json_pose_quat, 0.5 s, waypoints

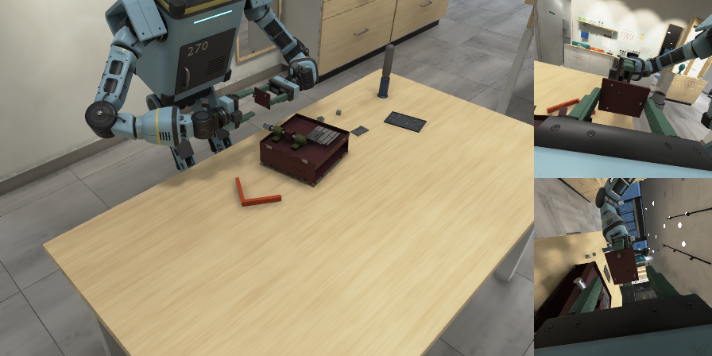R 395 -62 979, 2 100 -1, 0 1 100, 77. L 398 1 979, -2 -100 1, -100 2 1, 76. Base. Camera 1434 -1020 1768, -55 55 -62, 71 71 0
{"right": {"position": [0.395, -0.062, 0.979], "rotation": [0.008, 0.005, 0.710, 0.705], "gripper": 0.077}, "left": {"position": [0.398, 0.001, 0.979], "rotation": [0.510, 0.494, -0.502, 0.494], "gripper": 0.076}, "base": [0.000, 0.000, 0.000]}

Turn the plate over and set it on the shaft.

{"right": {"position": [0.395, -0.074, 0.979], "rotation": [0.006, 0.005, 0.708, 0.706]}, "left": {"position": [0.398, 0.002, 0.979], "rotation": [0.511, 0.494, -0.501, 0.494], "gripper": 0.066}}
